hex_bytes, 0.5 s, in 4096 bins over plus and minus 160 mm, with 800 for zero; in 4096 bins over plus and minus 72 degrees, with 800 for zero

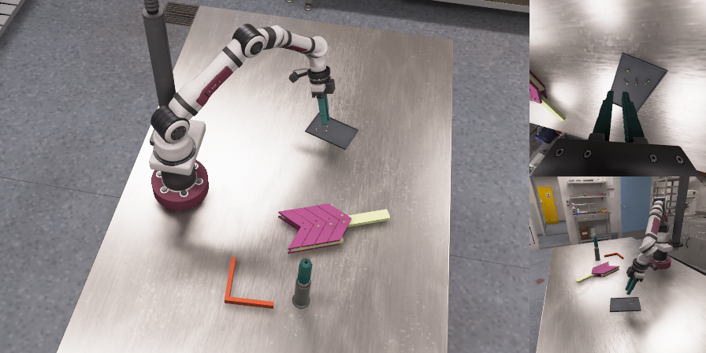R 209 1444 1309, 19 93 -31, 33 24 91, 15. Camera 1514, 1 80 60, 100 -1 0

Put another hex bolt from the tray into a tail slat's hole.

8CFA968C47418AEA63CF6
